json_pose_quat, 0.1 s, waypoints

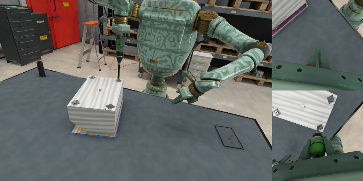R 434 -79 356, 0 0 -100, -48 -88 0, 34. L 405 260 158, -14 -55 -82, -88 46 -16, 8. Base. Camera 1068 385 574, -76 -41 -51, -52 85 10
{"right": {"position": [0.434, -0.079, 0.356], "rotation": [0.000, 0.969, -0.248, 0.001], "gripper": 0.034}, "left": {"position": [0.405, 0.260, 0.158], "rotation": [0.209, 0.475, -0.828, 0.214], "gripper": 0.008}, "base": [0.000, 0.000, 0.000]}

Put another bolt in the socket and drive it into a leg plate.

{"right": {"position": [0.434, -0.079, 0.354], "rotation": [-0.001, 0.970, -0.244, 0.005], "gripper": 0.025}, "left": {"position": [0.385, 0.336, 0.144], "rotation": [0.190, 0.400, -0.881, 0.170], "gripper": 0.009}, "base": [0.000, 0.000, -0.001]}
